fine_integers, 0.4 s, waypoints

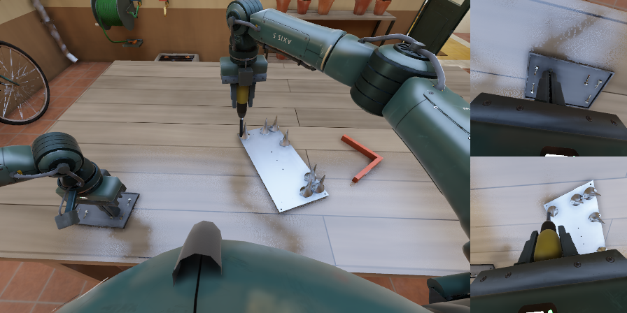R 600 -93 149, 2 0 -100, 0 -100 0, 35. L 378 259 15, 0 0 -100, 21 98 0, 2. Base. Camera 106 -10 484, 66 -8 -75, -13 -99 0
60001,-9350,14949,31403,-40,264,3463,37795,25885,1500,3237,31246,15,170,0,0,0

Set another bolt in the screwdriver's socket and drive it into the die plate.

60044,-9443,15958,31364,-62,213,83,37943,25580,3216,2110,31344,-464,0,0,-10,0
